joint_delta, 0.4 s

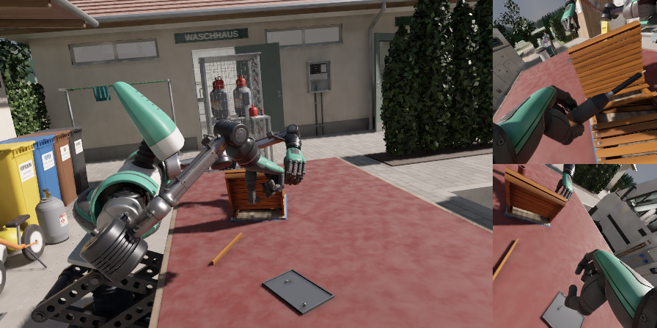R joints 105 87 -44 109 111 -88 -12, 489 -344 192, 0 0 -100, 77 64 0, 13, tips 17 27 106, 17 66 107, 6 44 74, -10 41 66, -21 39 59. L joints 115 14 -60 29 114 -105 -62, 662 100 104, -28 -14 -95, 3 99 -16, 23, tips 14 -26 124, 21 -65 124, 6 -62 125, -12 -64 122, -28 -64 110. Torso joints 59. Base. Camera 359 -1144 481, 12 97 -22, 99 -14 -9

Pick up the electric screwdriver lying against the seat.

R494491495487500497528499t499500500i500500500m500500500r500499500l500500500 L517494504496498496515485t498470489i500509497m500517492r500504499l500500500 B500500500
